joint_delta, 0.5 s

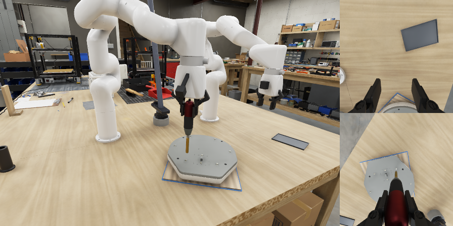R joints 53 -1 -23 113 0 67 79, 468 -95 254, 0 0 -100, -76 -65 0, 33. L joints 156 23 -172 146 4 57 72, 391 419 191, 0 1 -100, 100 0 0, 60. Camera 978 -419 456, -84 41 -34, 43 90 2

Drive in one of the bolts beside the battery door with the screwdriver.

R497505499508502487490467 L500500500500500501500500
